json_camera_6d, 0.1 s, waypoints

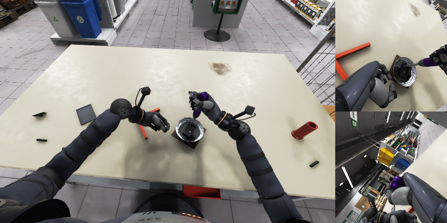R 67 -46 517, -98 -10 -17, -1 -83 55, 0, tips 35 61 104, 20 35 72, 6 35 71, -9 32 64, -22 31 61. L 8 77 603, 77 63 10, -8 25 -96, 4, tips 18 -33 106, 18 -61 108, 7 -43 74, -10 -40 66, -21 -39 59. Base. Camera 1359, 0 -60 -80
{"right": {"position": [0.067, -0.046, 0.517], "rotation": [0.199, -0.542, -0.816, -0.011, -0.834, 0.551], "gripper": 0.000, "thumb": [0.035, 0.061, 0.104], "index": [0.020, 0.035, 0.072], "middle": [0.006, 0.035, 0.071], "ring": [-0.009, 0.032, 0.064], "little": [-0.022, 0.031, 0.061]}, "left": {"position": [0.008, 0.077, 0.603], "rotation": [0.636, -0.732, -0.245, -0.082, 0.251, -0.964], "gripper": 0.004, "thumb": [0.018, -0.033, 0.106], "index": [0.018, -0.061, 0.108], "middle": [0.007, -0.043, 0.074], "ring": [-0.010, -0.040, 0.066], "little": [-0.021, -0.039, 0.059]}, "base": [0.000, 0.000, 0.000]}

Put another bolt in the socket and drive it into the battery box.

{"right": {"position": [0.052, -0.044, 0.520], "rotation": [0.118, -0.545, -0.830, -0.016, -0.837, 0.547], "gripper": 0.000, "thumb": [0.034, 0.072, 0.097], "index": [0.022, 0.045, 0.053], "middle": [0.006, 0.042, 0.053], "ring": [-0.010, 0.043, 0.054], "little": [-0.023, 0.042, 0.050]}, "left": {"position": [0.008, 0.077, 0.603], "rotation": [0.629, -0.736, -0.252, -0.083, 0.259, -0.962], "gripper": 0.003, "thumb": [0.018, -0.034, 0.107], "index": [0.019, -0.060, 0.107], "middle": [0.007, -0.043, 0.073], "ring": [-0.010, -0.040, 0.064], "little": [-0.021, -0.039, 0.059]}, "base": [0.000, 0.000, -0.001]}
